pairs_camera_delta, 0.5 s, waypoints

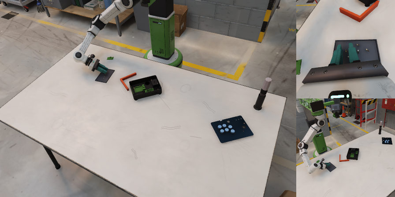R -326 -215 1766, 86 44 26, -17 73 -66, 22. Base. Camera 1897, -9 -68 -73

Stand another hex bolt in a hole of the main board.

position x=+3 y=+6 z=+8 rotation rx=-0.4 ry=-0.4 rz=-0.2 grip=-12
